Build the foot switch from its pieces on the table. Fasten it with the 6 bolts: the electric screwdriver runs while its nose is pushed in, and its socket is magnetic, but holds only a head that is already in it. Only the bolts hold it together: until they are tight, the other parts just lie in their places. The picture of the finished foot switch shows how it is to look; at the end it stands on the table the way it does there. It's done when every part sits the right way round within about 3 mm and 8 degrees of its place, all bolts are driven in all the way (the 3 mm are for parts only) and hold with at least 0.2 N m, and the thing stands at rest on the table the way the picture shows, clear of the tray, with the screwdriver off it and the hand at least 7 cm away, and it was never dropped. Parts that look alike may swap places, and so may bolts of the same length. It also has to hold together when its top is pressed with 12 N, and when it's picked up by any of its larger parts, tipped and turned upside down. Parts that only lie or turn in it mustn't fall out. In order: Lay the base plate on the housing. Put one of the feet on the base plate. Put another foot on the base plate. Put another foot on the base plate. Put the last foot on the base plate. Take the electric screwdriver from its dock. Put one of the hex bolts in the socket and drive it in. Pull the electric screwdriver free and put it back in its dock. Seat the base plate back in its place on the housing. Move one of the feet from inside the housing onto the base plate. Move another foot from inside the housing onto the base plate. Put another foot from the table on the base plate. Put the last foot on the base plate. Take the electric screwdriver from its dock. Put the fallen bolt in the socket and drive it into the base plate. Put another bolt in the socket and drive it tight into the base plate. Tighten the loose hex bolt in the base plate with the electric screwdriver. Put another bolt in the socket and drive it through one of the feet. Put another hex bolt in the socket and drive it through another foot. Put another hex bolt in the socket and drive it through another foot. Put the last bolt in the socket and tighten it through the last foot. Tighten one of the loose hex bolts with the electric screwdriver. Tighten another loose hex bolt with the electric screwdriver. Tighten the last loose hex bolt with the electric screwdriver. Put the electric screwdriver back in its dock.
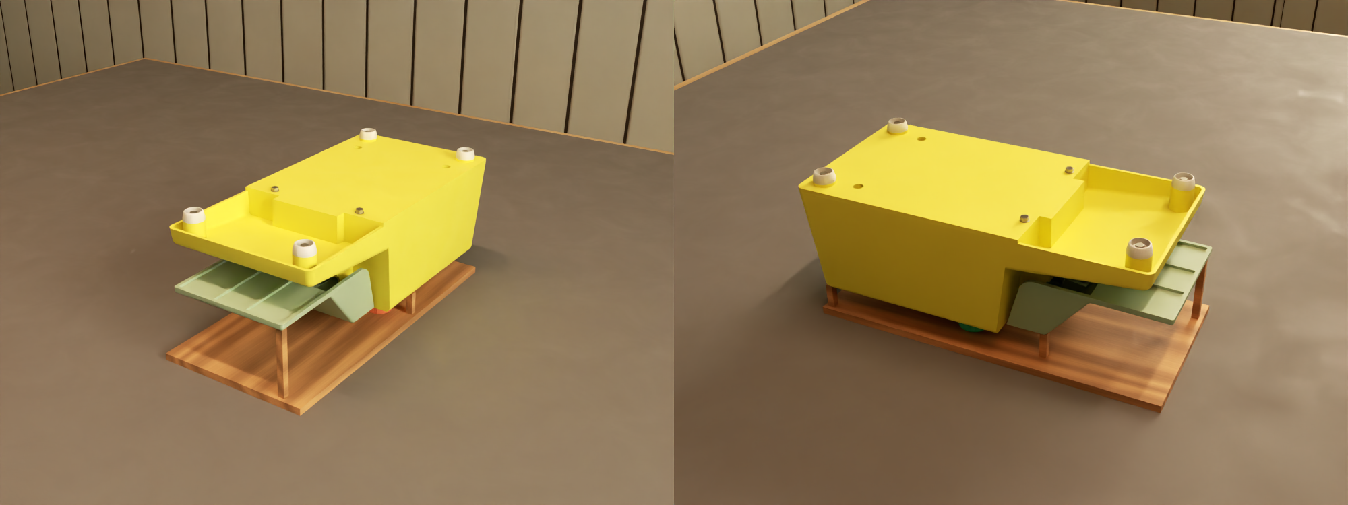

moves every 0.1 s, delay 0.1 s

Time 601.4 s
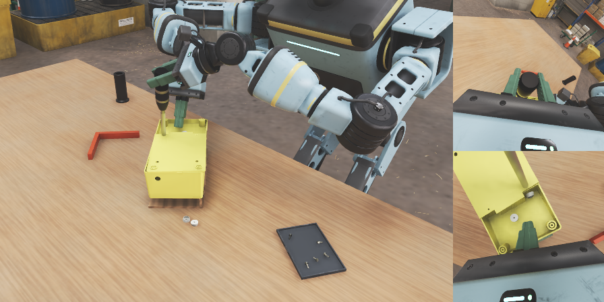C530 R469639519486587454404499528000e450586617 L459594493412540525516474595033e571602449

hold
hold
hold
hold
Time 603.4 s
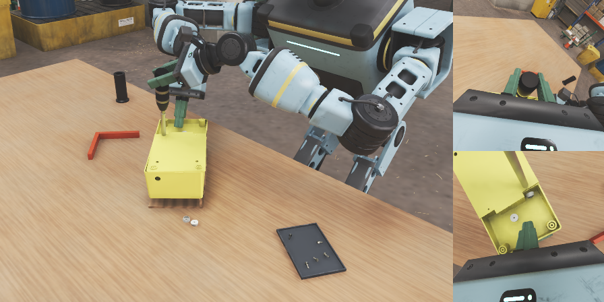C530 R469639519486588454404499528000e450586617 L459594493412540525515474595033e572602449

hold
hold
hold
hold
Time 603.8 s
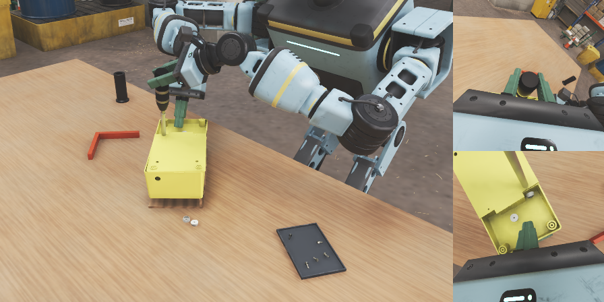C530 R469639519486588454404499528000e450586617 L459594493412540525515474595033e572602449

hold
hold
hold
hold
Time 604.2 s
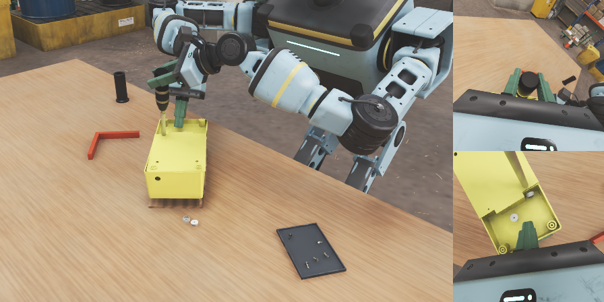C530 R469639519486588454404499528000e450586617 L459594493412540525515474595033e572602449

hold
hold
hold
hold
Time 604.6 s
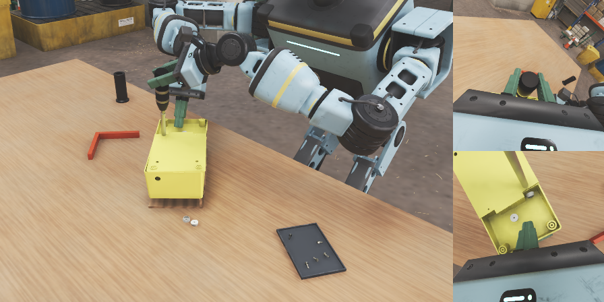C530 R469639519486588454404499528000e450586617 L459594493412540525516474595033e572602449

hold
hold
hold
hold
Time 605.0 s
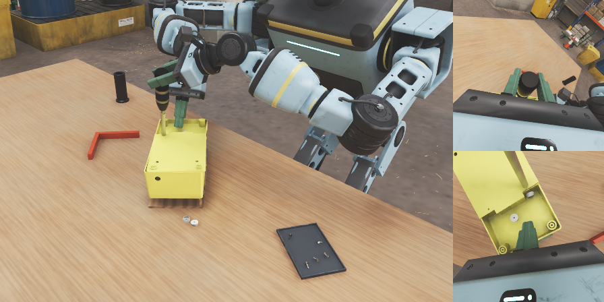C530 R469639519486588454404499528000e450586617 L459594493412540525515474595033e572602449

hold
L498503495
L498503496501499498500
hold
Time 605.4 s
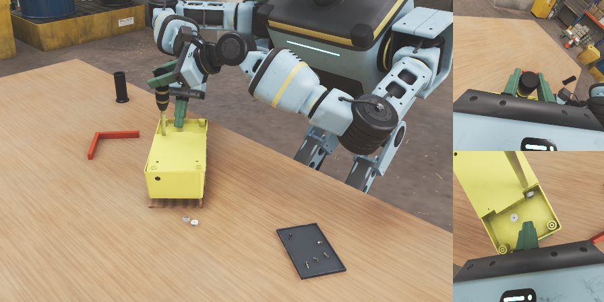C530 R469639519486588454404499528000e450586617 L459594493412540525515474595033e572602449

L498502496500500497500
L498502496
hold
L498502496
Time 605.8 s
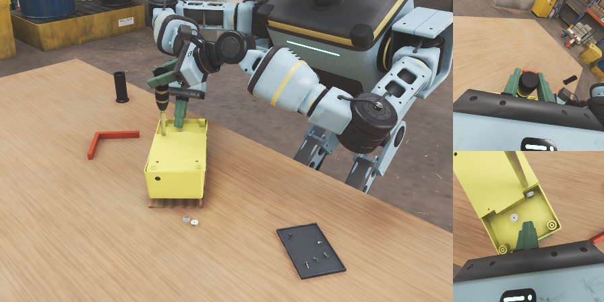C530 R469639519486588454404499528000e450586617 L459594493412541524515475596033e571601449

hold
L498502496501500498500
hold
hold
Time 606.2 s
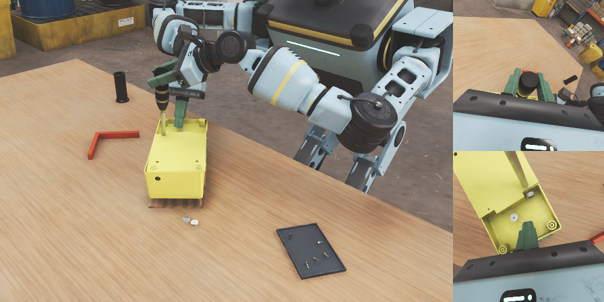C530 R469639519486588454404499528000e450586617 L459594493412541524515476596033e571601449

hold
hold
L499502496501500498500
hold
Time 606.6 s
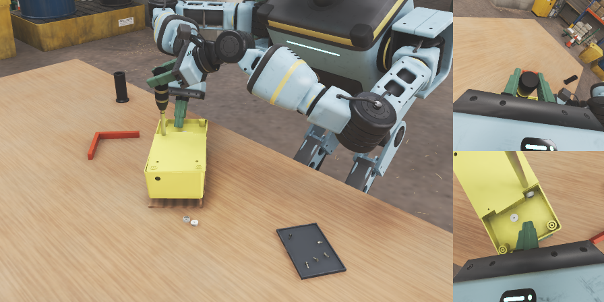C530 R469639519486588454404499528000e450586617 L458594493412541524515476596033e571601449

L499502496
L499502497500500497500
hold
hold
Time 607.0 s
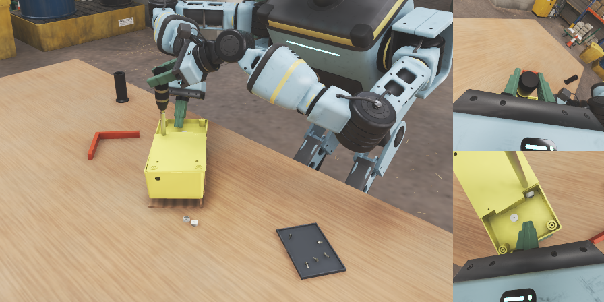C530 R469639519486588454404499528000e450586617 L458594494412542524515478596033e571601450

hold
hold
hold
hold
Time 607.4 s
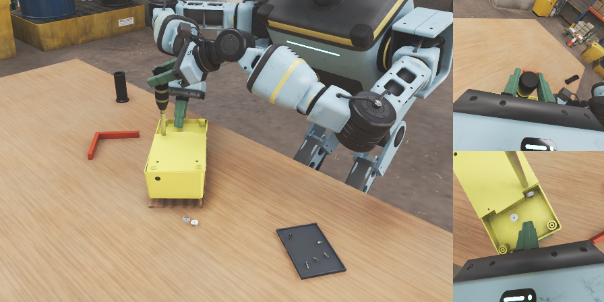C530 R469639519486588454404499528000e450586617 L458594494412542523515478596032e571601450

hold
L498502497
L499502497501500498500
L499502498
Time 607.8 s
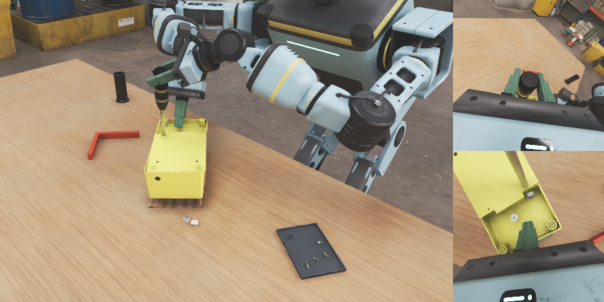C530 R469639519486588454404499528000e450586617 L458594494412542523515478596032e571600450

L499501498501500498500
hold
hold
L499502497501500498500
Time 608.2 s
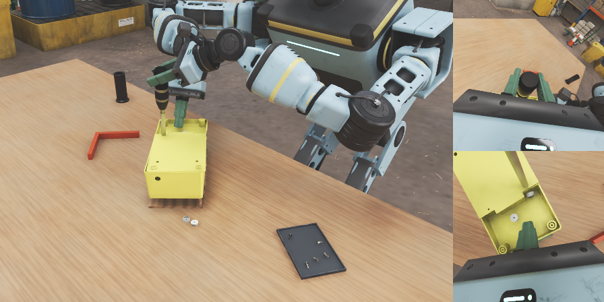C530 R469639519486588454404499528000e450586617 L458594494412542523515479597032e570600450

hold
hold
hold
L498502497501500497514
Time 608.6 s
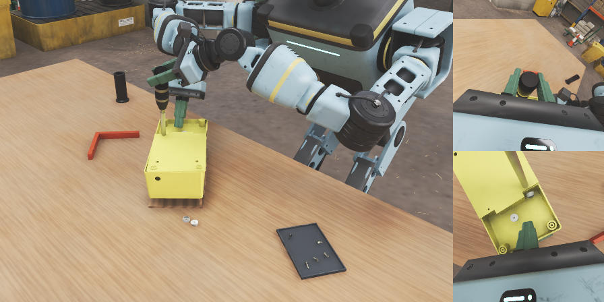C530 R469639519486588454404499528000e450586617 L458594494412542523515479597032e570600450

hold
L499502497501500498500
hold
hold
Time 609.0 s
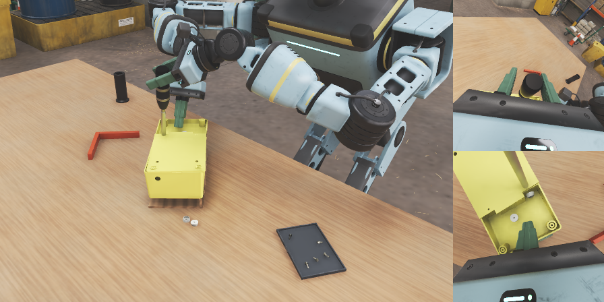C530 R469639519486588454404499528000e450586617 L458594493413543523514478597047e570600450

hold
hold
hold
hold
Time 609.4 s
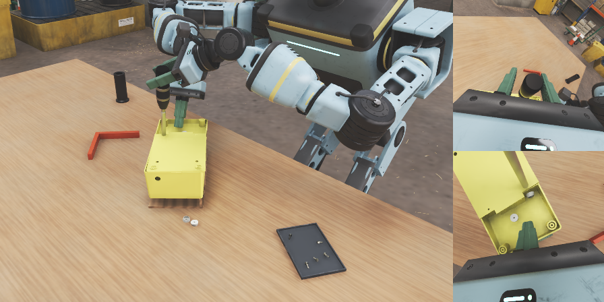C530 R469639519486588454404499528000e450586617 L458594494413544523514478596047e570600450

hold
hold
hold
hold
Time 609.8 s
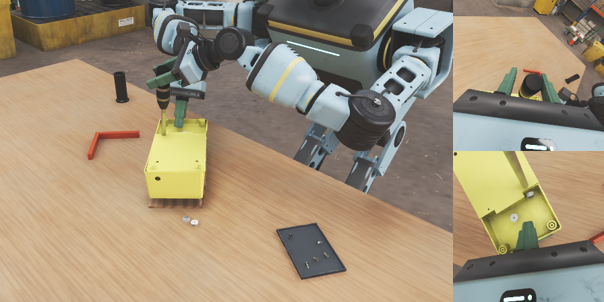C530 R469639519486588454404499528000e450586617 L458594494413544523514478596047e570600450

hold
hold
hold
hold
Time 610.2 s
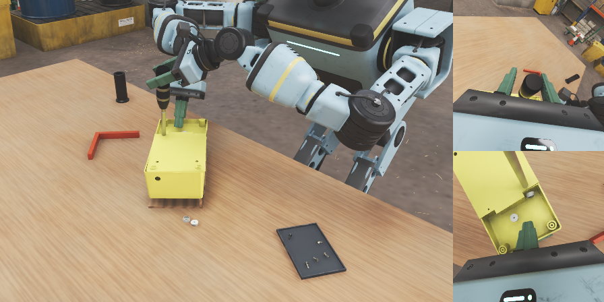C530 R469639519486588454404499528000e450586617 L458594494413544523514478596047e570600450

hold
hold
hold
hold
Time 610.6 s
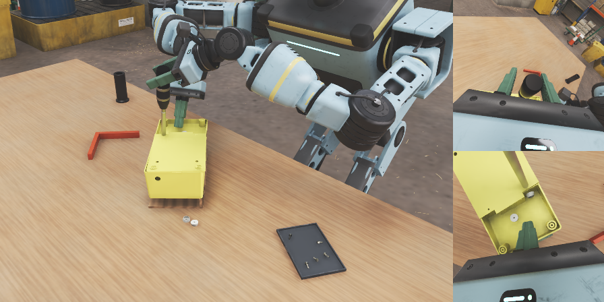C530 R469639519486588454404499528000e450586617 L459594494413544523514478596047e570600450

hold
hold
hold
hold
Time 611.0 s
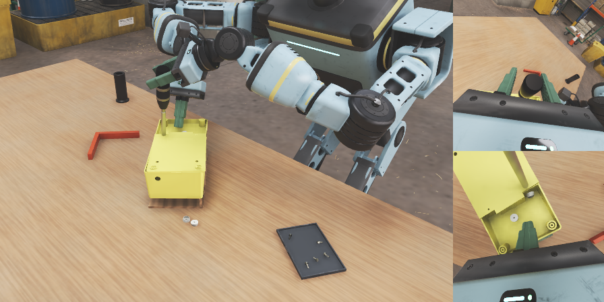C530 R469639519486588454404499528000e450586617 L458594494413544523514478596047e570600450

hold
hold
hold
hold
